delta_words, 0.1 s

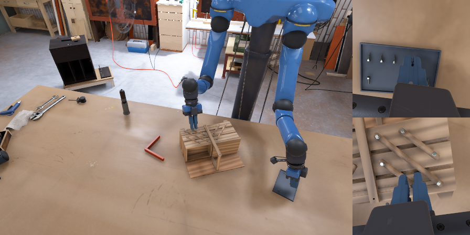R 85 790 812, 10 90 -42, -97 0 -24, 10. L 542 897 530, 23 95 -19, -63 -1 -78, 2. Base. Camera 948, -1 67 75, 100 1 0

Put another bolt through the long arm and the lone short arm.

R right 12 up 17 near 15 tipnear 3 ccw 2 open 11 L left 31 up 13 away 4 tipaway 3 cw 2 tipleft 5 close 2 B500500500
